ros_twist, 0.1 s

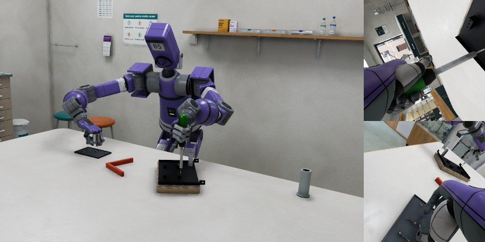R 578 -186 792, 1 6 -100, 8 100 6, 4, tips 18 33 107, 18 61 108, 6 44 74, -10 40 66. L 804 357 952, 61 74 -29, -75 65 9, 0, tips 65 -95 79, 21 -30 72, 5 -28 60, -11 -25 55. Base. Camera 2004 725 1324, -92 -31 -23, -33 94 4

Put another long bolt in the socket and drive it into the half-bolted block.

right_twist: {linear: {x: 0.000, y: 0.000, z: 0.000}, angular: {x: 0.00, y: 0.00, z: 0.00}}
right_gripper: {position: 0.004}
right_thumb: {thumb_x: 0.000, thumb_y: 0.000, thumb_z: 0.000}
right_index: {index_x: 0.000, index_y: 0.000, index_z: 0.000}
right_middle: {middle_x: 0.000, middle_y: 0.000, middle_z: 0.000}
right_ring: {ring_x: 0.000, ring_y: 0.000, ring_z: 0.000}
left_twist: {linear: {x: 0.002, y: -0.004, z: -0.004}, angular: {x: -0.03, y: 0.02, z: 0.04}}
left_gripper: {position: 0.000}
left_thumb: {thumb_x: 0.000, thumb_y: 0.000, thumb_z: 0.000}
left_index: {index_x: 0.000, index_y: 0.000, index_z: 0.000}
left_middle: {middle_x: 0.000, middle_y: 0.000, middle_z: 0.000}
left_ring: {ring_x: 0.000, ring_y: 0.000, ring_z: 0.000}
cmd_vel: {linear: {x: 0.000, y: 0.000}, angular: {z: 0.00}}
